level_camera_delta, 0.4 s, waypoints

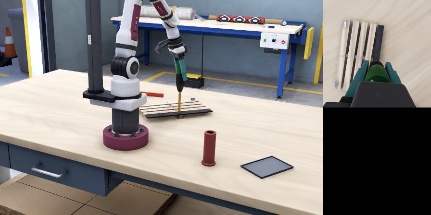R 97 414 1647, 24 97 10, 39 0 -92, 37. Camera 600, 1 32 95, 100 -2 0

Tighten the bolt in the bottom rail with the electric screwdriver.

R500505500500500500463
